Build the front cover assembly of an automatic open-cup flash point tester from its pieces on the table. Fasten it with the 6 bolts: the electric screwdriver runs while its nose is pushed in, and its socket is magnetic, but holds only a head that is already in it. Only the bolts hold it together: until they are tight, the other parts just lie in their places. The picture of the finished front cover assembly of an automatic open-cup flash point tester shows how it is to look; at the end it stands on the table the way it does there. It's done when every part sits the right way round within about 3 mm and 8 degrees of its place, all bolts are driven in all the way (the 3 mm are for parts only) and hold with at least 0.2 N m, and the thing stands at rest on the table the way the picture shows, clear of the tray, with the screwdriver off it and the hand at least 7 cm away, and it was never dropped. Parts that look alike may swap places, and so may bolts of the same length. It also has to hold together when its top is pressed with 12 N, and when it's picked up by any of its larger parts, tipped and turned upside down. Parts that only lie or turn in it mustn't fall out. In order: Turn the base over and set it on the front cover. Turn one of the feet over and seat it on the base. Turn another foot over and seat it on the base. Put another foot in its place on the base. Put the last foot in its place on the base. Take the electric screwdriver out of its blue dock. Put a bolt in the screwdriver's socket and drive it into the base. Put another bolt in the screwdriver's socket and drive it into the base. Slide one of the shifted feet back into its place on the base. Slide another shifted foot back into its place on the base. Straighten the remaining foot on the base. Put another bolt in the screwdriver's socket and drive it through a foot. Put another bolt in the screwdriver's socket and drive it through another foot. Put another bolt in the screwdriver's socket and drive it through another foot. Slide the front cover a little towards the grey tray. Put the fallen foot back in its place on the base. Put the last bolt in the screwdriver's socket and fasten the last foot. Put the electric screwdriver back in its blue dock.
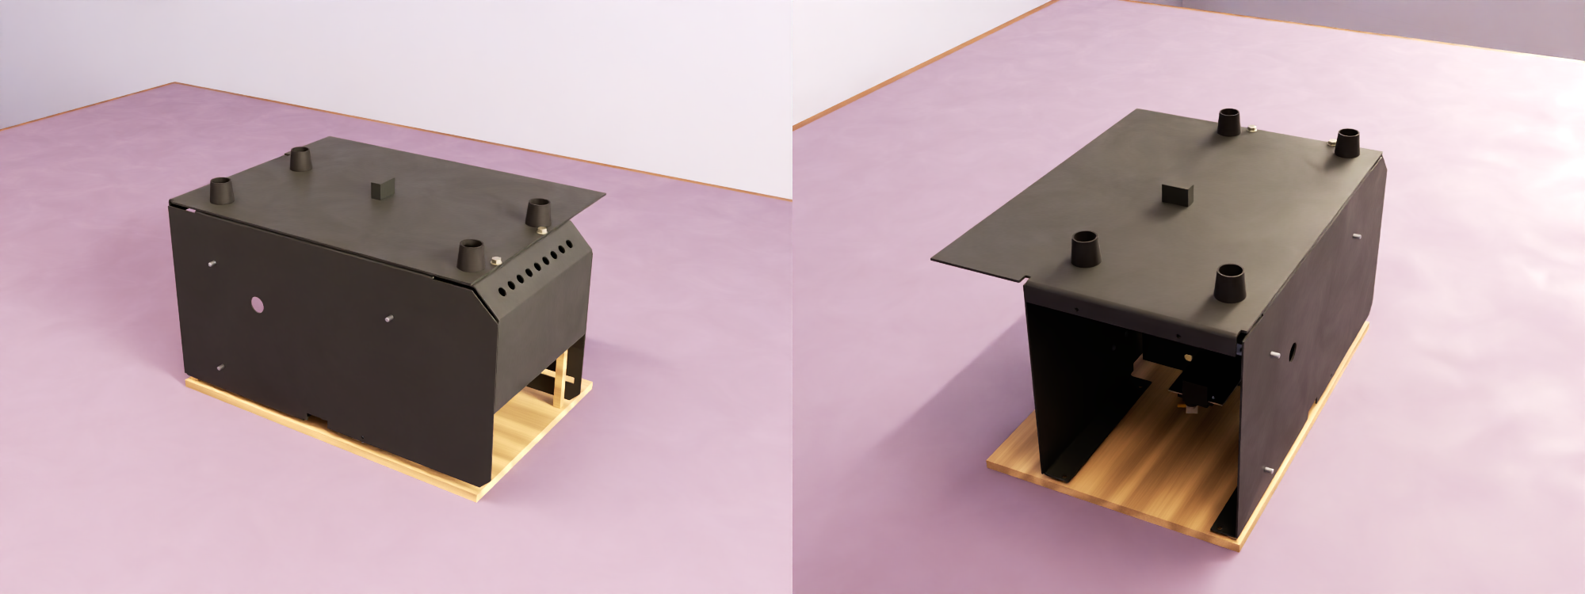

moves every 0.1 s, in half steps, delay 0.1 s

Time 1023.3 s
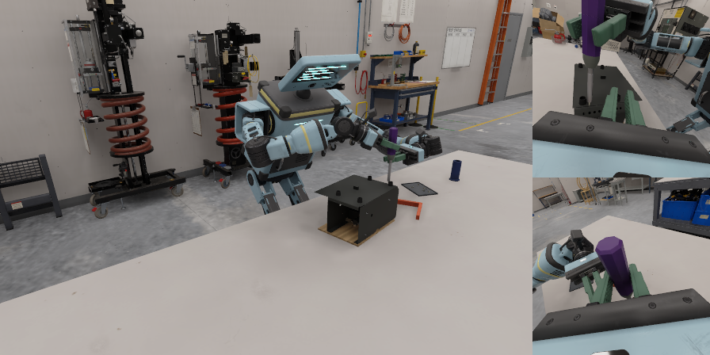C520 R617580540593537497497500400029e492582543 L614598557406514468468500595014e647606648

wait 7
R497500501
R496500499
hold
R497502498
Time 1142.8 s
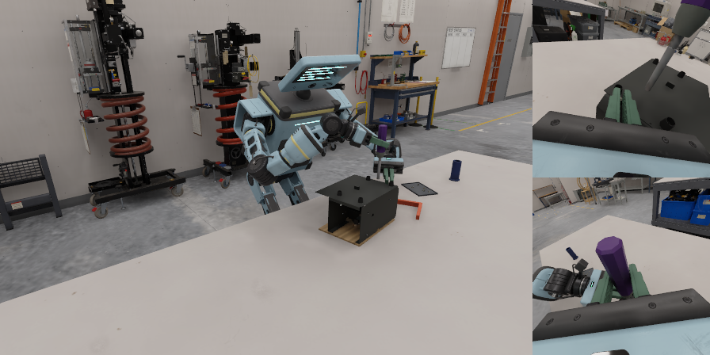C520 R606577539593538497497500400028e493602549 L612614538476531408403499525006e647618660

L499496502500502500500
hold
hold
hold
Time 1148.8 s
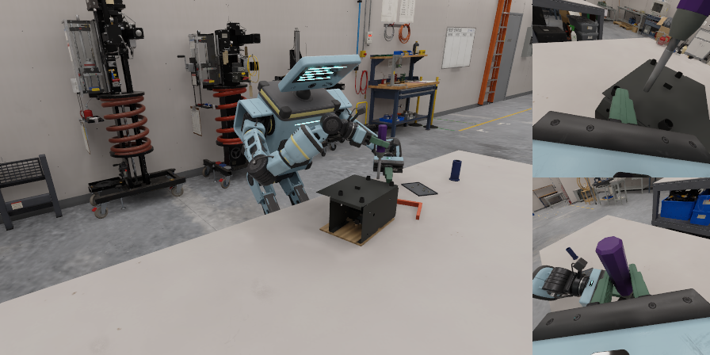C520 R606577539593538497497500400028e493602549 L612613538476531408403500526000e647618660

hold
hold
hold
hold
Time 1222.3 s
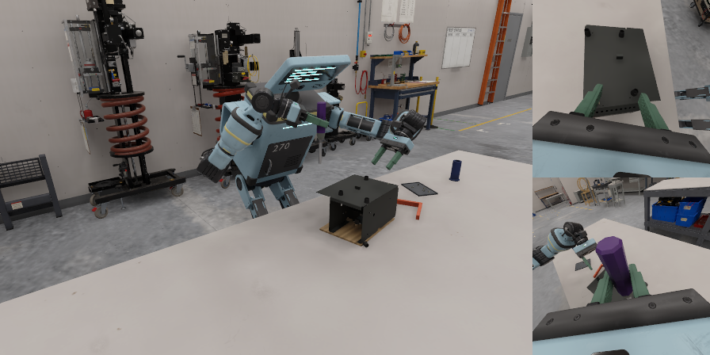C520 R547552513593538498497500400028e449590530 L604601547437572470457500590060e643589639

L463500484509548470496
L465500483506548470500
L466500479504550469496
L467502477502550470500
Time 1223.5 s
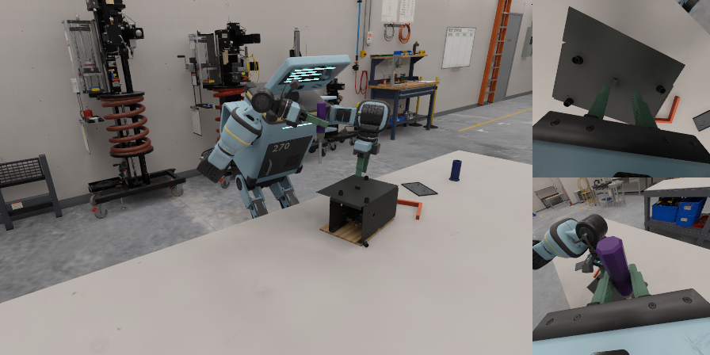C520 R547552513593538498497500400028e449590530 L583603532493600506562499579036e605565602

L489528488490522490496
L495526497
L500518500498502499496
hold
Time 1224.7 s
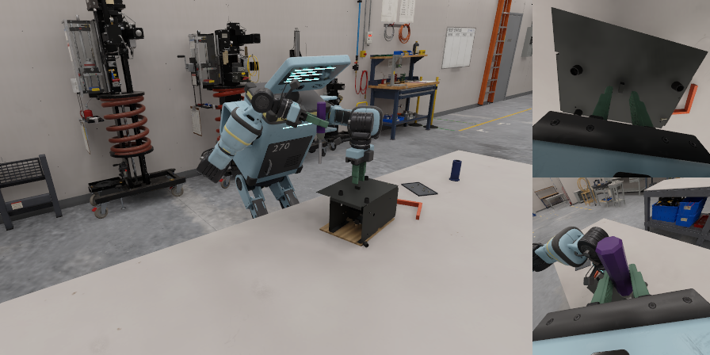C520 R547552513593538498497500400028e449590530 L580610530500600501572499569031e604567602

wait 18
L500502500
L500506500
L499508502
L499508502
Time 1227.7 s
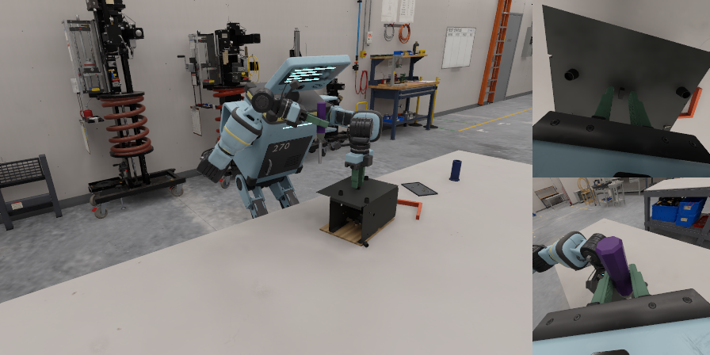C520 R547552513593538498497500400028e449590530 L580614530499600500572500569027e605570602

L500506500
hold
L500502500
hold
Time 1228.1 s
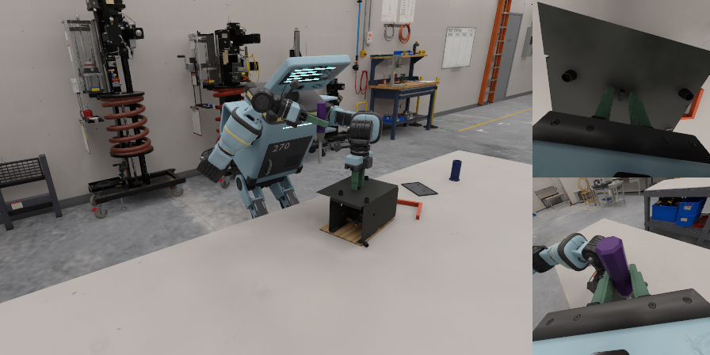C520 R547552513593538498497500400028e449590530 L580616530500600501572500569027e606571602

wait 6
L500500500500500500473
hold
hold
hold
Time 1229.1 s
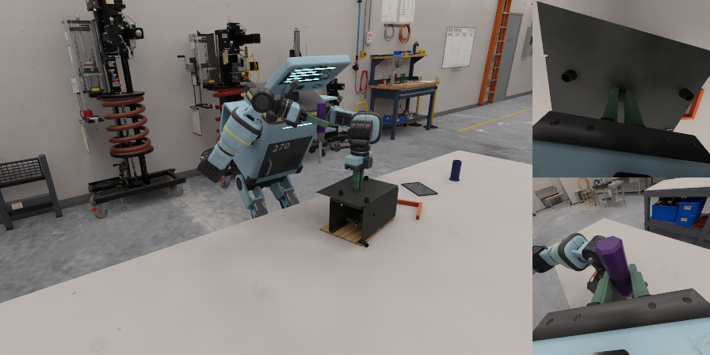C520 R547552513593538498497500400028e449590530 L580616530500600501572500569011e605571602

hold
hold
hold
hold
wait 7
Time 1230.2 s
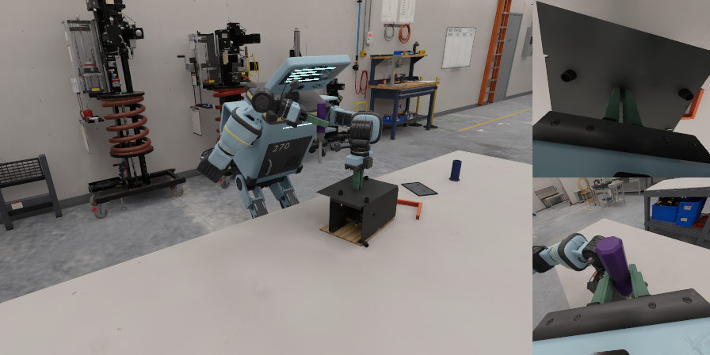C520 R547552513593538498497500400028e449590530 L580616530500600501572500569008e605571602

hold
hold
hold
hold
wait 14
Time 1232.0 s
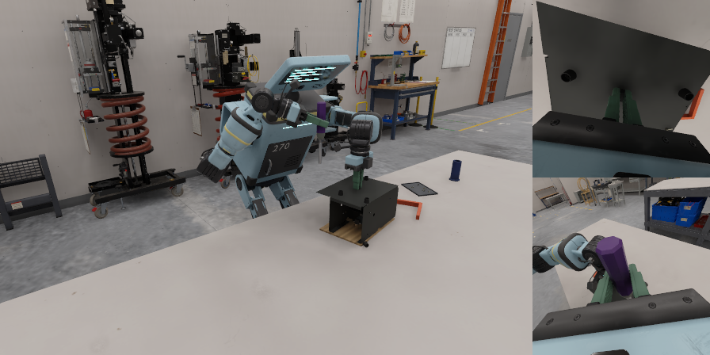C520 R547552513593538498497500400028e449590530 L580616530500600501572500569008e605571602

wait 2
L499500502500498500500
L498500503500496500500
L498500503500494500500
L498500506
L499498504500496500500
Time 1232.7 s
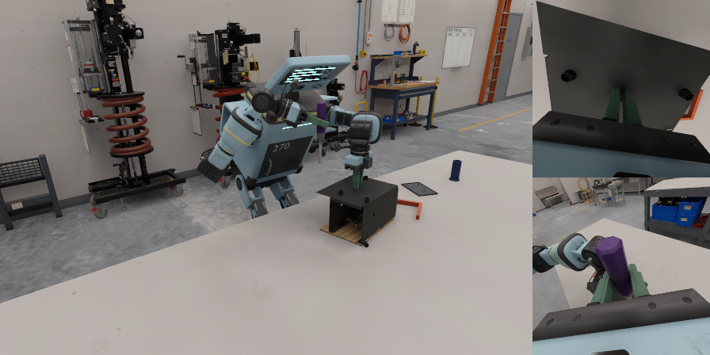C520 R547552513593538498497500400028e449590530 L580616530500600501571500570008e606571602

hold
hold
hold
hold
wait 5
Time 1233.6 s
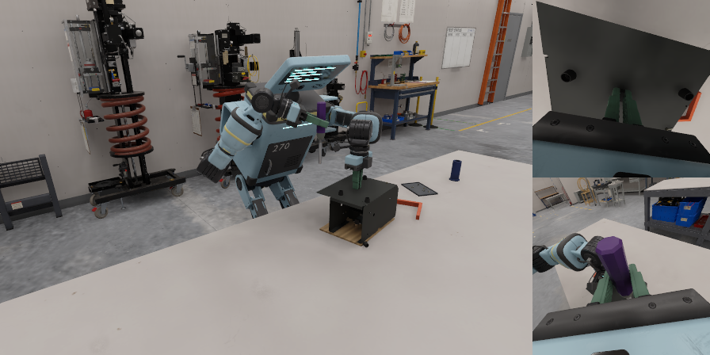C520 R547552513593538498497500400028e449590530 L580616531500600501570500572008e606571603

hold
hold
hold
hold
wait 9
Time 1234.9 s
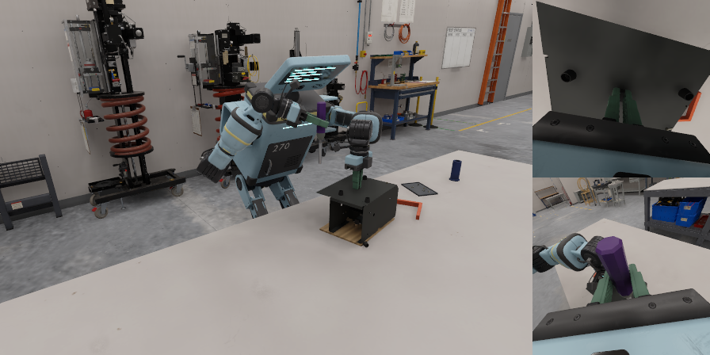C520 R547552513593538498497500400028e449590530 L580616531500600501570500572008e606571603

hold
hold
hold
hold
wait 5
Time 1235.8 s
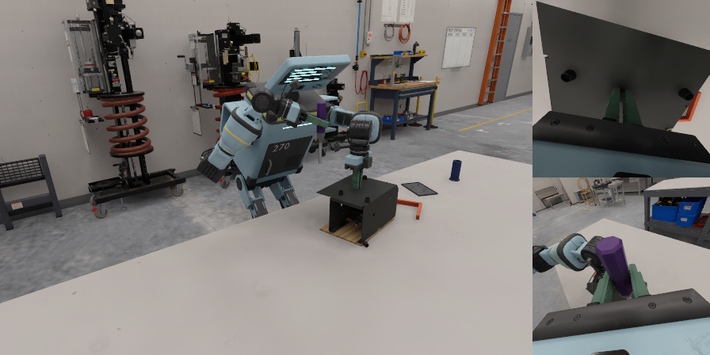C520 R547552513593538498497500400028e449590530 L580616531500600501570500572008e606571603

hold
hold
L499500502500498500500
hold
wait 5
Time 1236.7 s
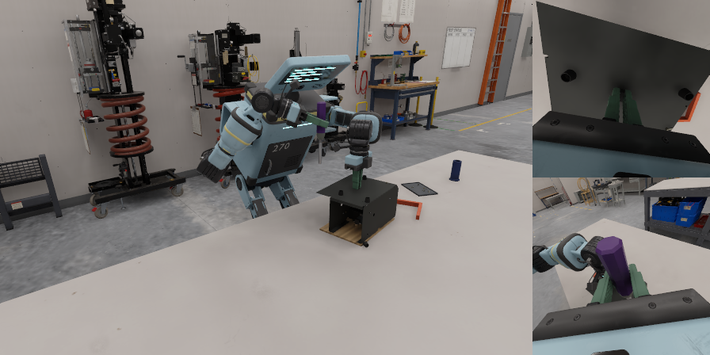C520 R547552513593538498497500400028e449590530 L580616531500600501569500572008e606571603

hold
hold
hold
hold
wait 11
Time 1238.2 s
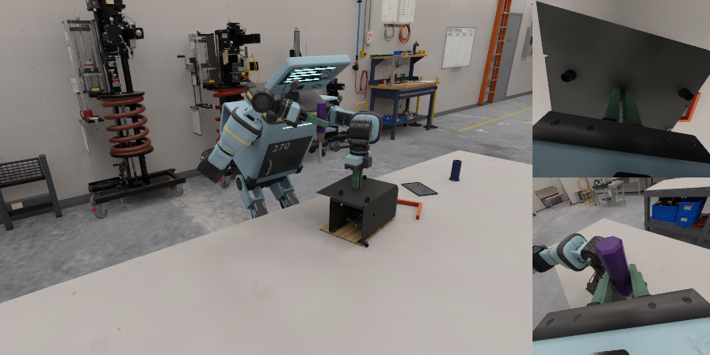C520 R547552513593538498497500400028e449590530 L580616531500600501569500572008e606571603

hold
hold
hold
hold
hold
L500500500
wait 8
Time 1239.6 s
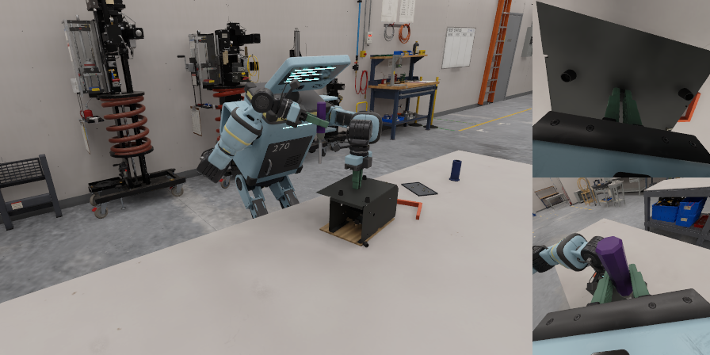C520 R547552513593538498497500400028e449590530 L580616531500600501569500572008e606571603

hold
hold
hold
hold
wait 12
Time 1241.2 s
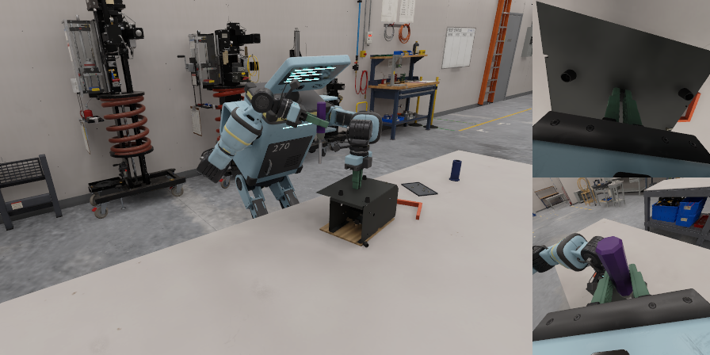C520 R547552513593538498497500400028e449590530 L580616531500600501569500572008e606571603

hold
hold
L500500500498500499518
hold
hold
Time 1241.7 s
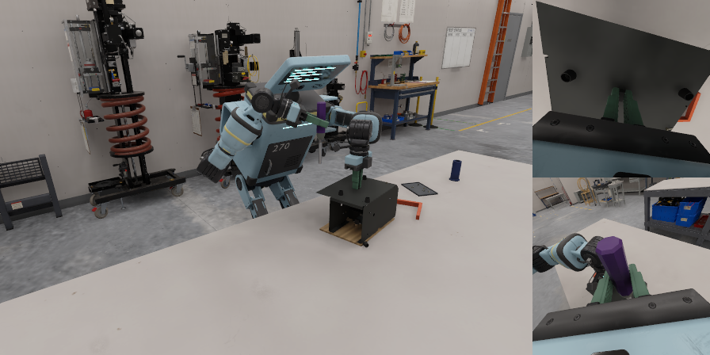C520 R547552513593538498497500400028e449590530 L580616531500600500569500572017e606571603

hold
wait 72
L500492500
L502482501500498500496
L506472502500488500500
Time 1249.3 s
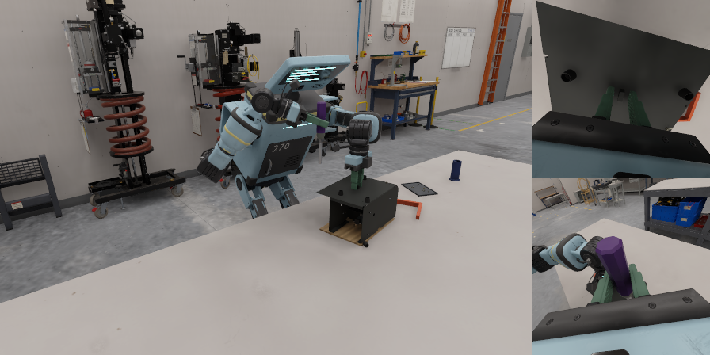C520 R547552513593538498497500400028e449590530 L580616531500600500569500572026e607571603

L512466504500476500497
L522468508500462500500
L530474513498450499497
L537480516498444499500
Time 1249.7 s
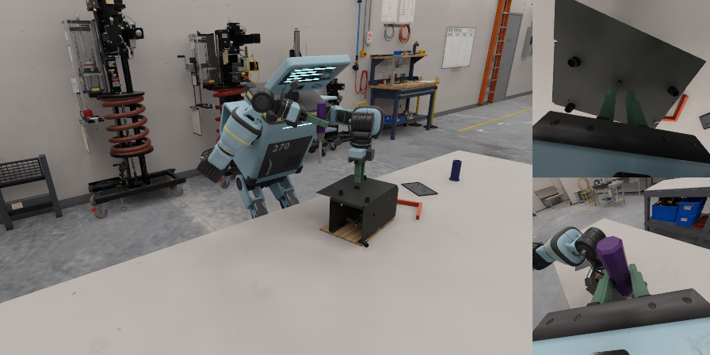C520 R547552513593538498497500400028e449590530 L582609532500600500556500583019e608568603

L539486517501444498497
L542492517501444498500
L542496517499442497497
L540498516499442497500
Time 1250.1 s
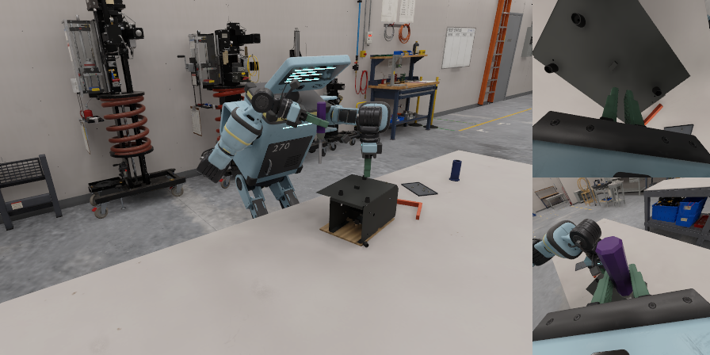C520 R547552513593538498497500400028e449590530 L591606535502600500516500599013e614566607

L540498516501444498500
L540500516500444500500e525488517
L540502516500444500500
L543502515501444498500
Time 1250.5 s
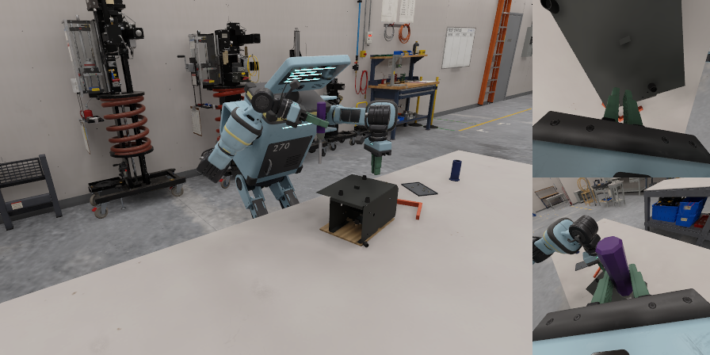C520 R547552513593538498497500400028e449590530 L600605539503600501473500596009e620566611

L541508514501444498500
L538510512501446498500
L533516513501450498500
L525522510501460498500
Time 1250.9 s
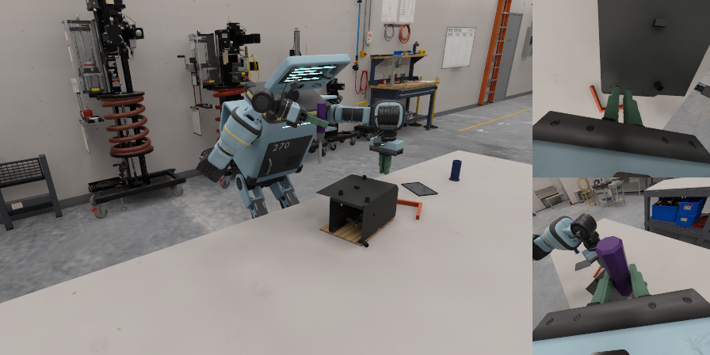C520 R547552513593538498497500400028e449590530 L608606541503600503440500580009e624566614

L515526506501472498500
L508522503500484500500
L501514503
L499506502500500500500
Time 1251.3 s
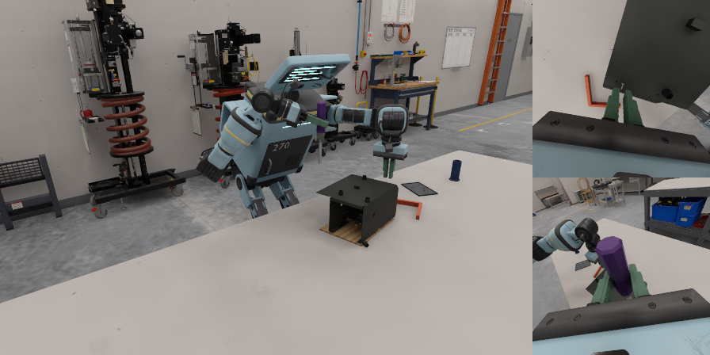C520 R547552513593538498497500400028e449590530 L612612543503600504420499560009e626569616

hold
hold
L498500499
hold
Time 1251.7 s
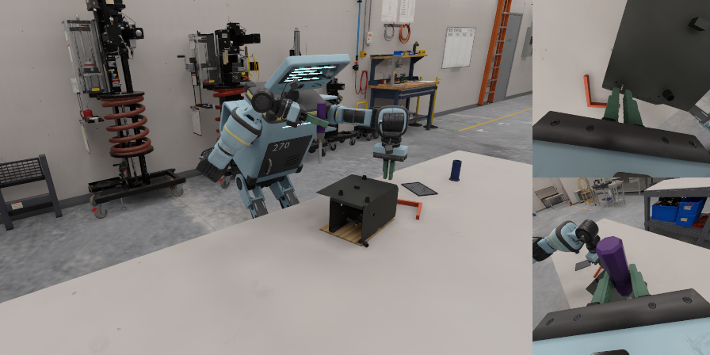C520 R547552513593538498497500400028e449590530 L612613543503600504420499560009e627569616

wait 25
L500502500
L501506503
L501510503
L502510501
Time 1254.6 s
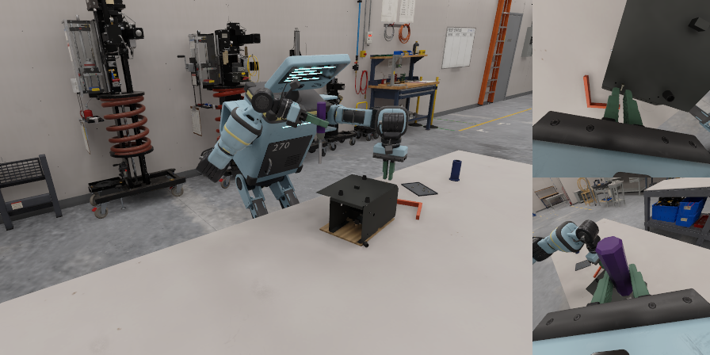C520 R547552513593538498497500400028e449590530 L612613543503600504420499560009e627570616

L500508500
L500508500
L500506500
L500506500
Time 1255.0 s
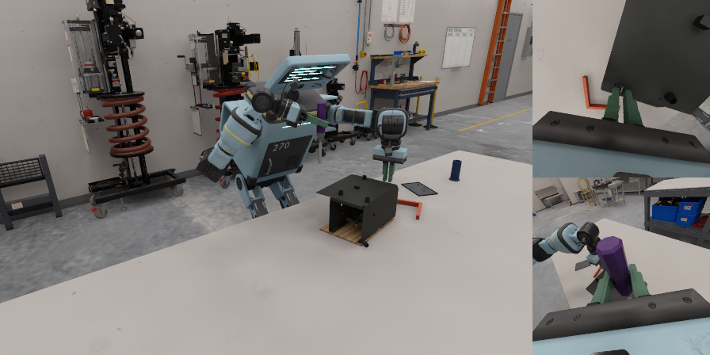C520 R547552513593538498497500400028e449590530 L612615543503600504420499560009e627571616

hold
L499504502
L499504502
L500504500
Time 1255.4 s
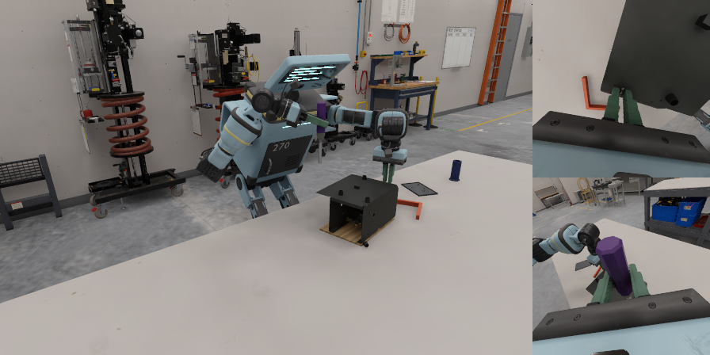C520 R547552513593538498497500400028e449590530 L612616543503600504420499560009e627571616

L500504500
hold
L500500500
hold
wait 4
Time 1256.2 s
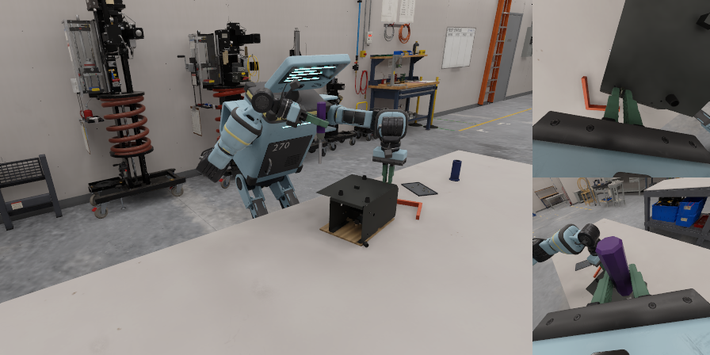C520 R547552513593538498497500400028e449590530 L612616544503600504420499560009e627571616

hold
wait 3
L502500501500500500497
hold
L500500500500500500497
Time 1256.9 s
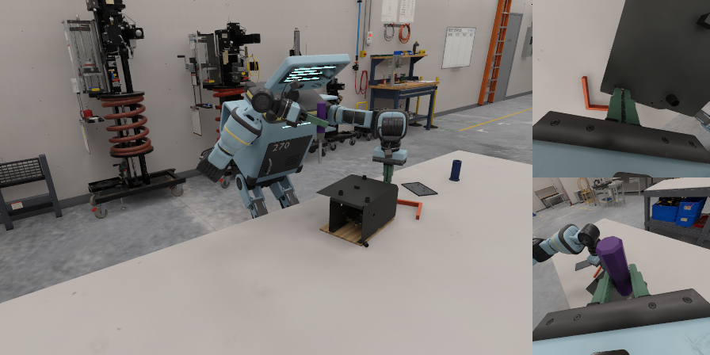C520 R547552513593538498497500400028e449590530 L612616544503600504420499560003e627571616

hold
hold
L500500500500500500505
hold
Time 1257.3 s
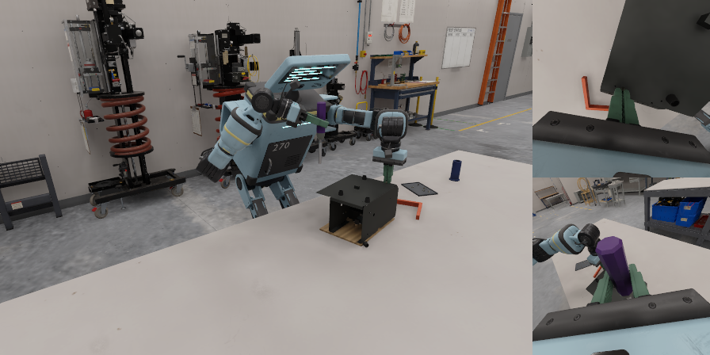C520 R547552513593538498497500400028e449590530 L612616544503600504420499560002e627571616

hold
hold
hold
hold
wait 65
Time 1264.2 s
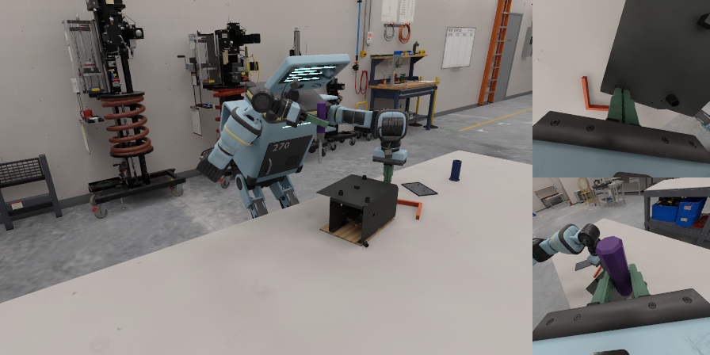C520 R547552513593538498497500400028e449590530 L612616543503600504420499560002e627571616

hold
hold
R502498504 L499498502
R510498510 L499490502496500502500
R523498523 L499482504490502508500
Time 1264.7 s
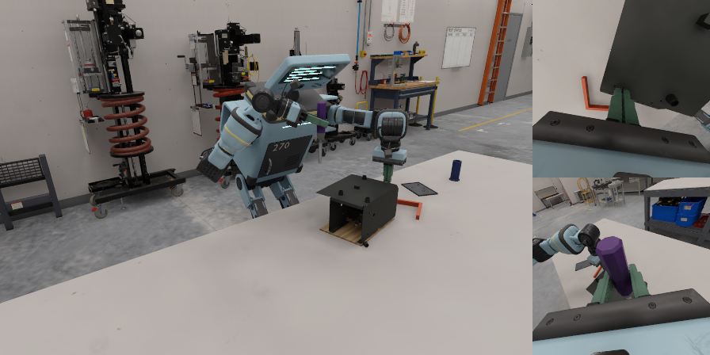C520 R548552513593538498497500400028e449590530 L612616544502600504420499560002e627571616

R540498540 L496478512479504517500
R557498554 L492478522468504524500
R568496564 L491478528461506531500
R570498568 L489480529458506536500
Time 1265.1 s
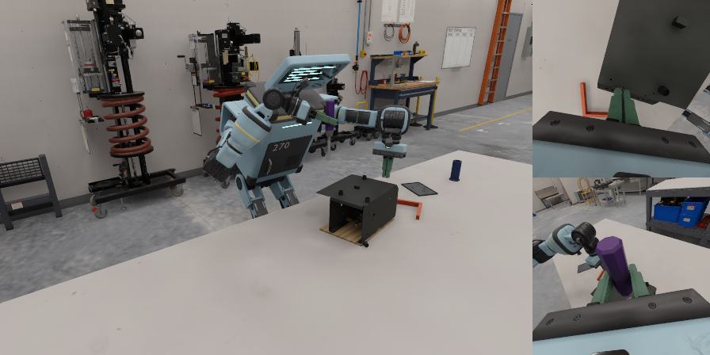C520 R556551521593538498497500400028e455589529 L611612546492599490421500562002e635573625

R571498566 L488482531457506538500
R572498565 L489482534457508538500
R574496568 L488482535457508538500
R576498570 L488480538457506541500
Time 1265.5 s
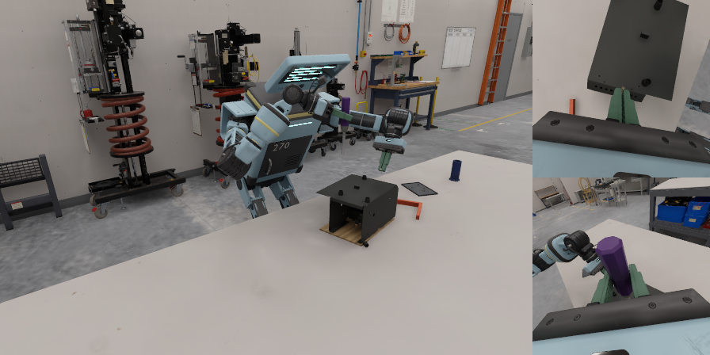C520 R572551535593538498497500400028e469587527 L609608553465585460425500566002e647584646

R571500569 L488480538457506541500
R569500569 L488480538458508539500
R567502568 L484478537458508539500
R568506564 L479478534460506540500
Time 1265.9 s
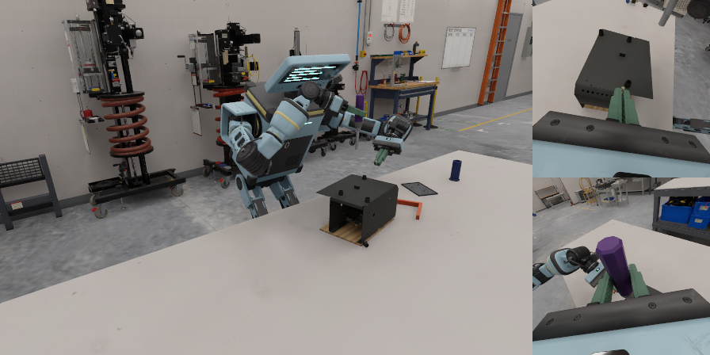C520 R590551552593538498497500400028e486584529 L606603562440551438429500570002e651596667

R561512557 L475482522465506537500
R547518545 L473486508471506531500
R529524525 L473490493481504521500
R514524512 L476496488489502512500
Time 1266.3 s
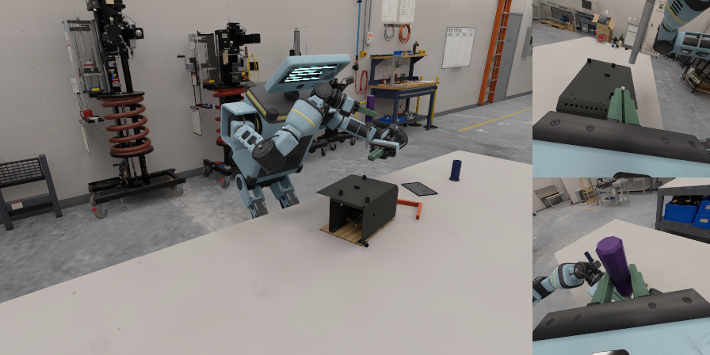C520 R602555563593538497497500400028e499583534 L601599566428518433431499573002e647608678

R504518505 L484498489
R501510503 L491500492
hold
L498500499
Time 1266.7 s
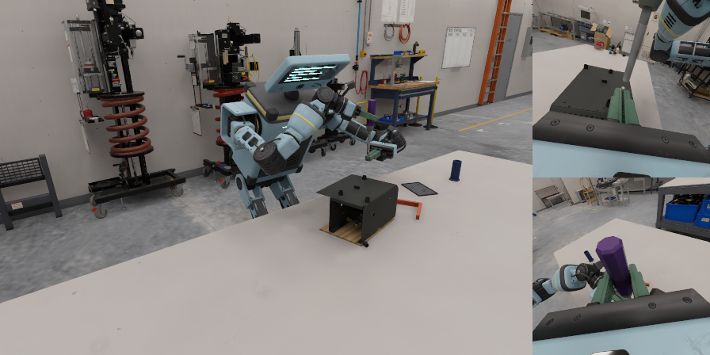C520 R603558564593538498497500400028e500586535 L598598564428514432432499573002e645611675

R498500499
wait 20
R500500500
R500502500
R500506500500502500500
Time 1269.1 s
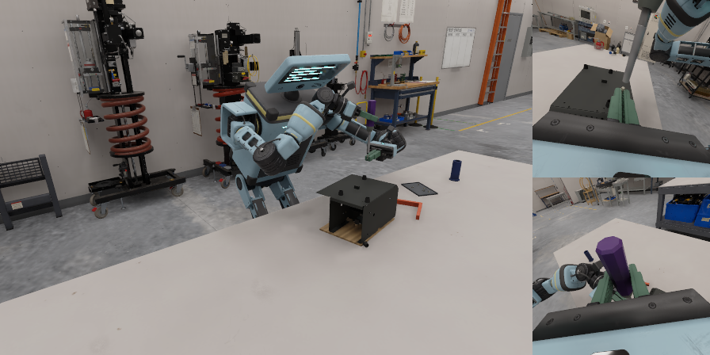C520 R603559564593538498497500400028e500586535 L598598564428514432432499573002e645611675

R498506499
R498506499
R500508500
R500506500
